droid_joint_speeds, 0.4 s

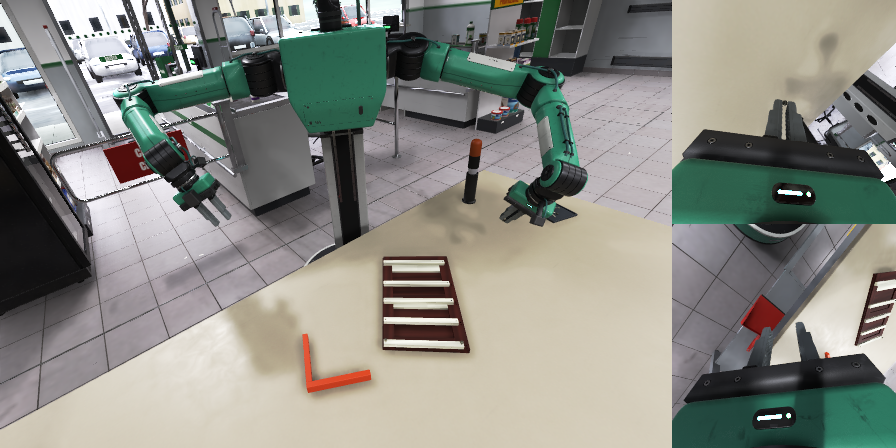R joints 79 77 -94 112 -76 64 -151, 483 -356 190, 0 41 -91, 0 91 41, 33. L joints 56 64 -76 83 102 -97 -18, 461 456 85, -52 -25 -82, -43 -75 50, 6. Torso joints 685. Base. Camera 1260 6 643, -84 -5 -55, 1 99 -11

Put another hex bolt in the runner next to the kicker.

[-0.01, 0.00, 0.00, 0.00, 0.00, -0.01, 0.00, 0.70, 0.06, -0.32, 0.10, -0.07, 0.03, 0.16, -0.30, 0.95, 0.005, 0.000, 0.000, 0.000]
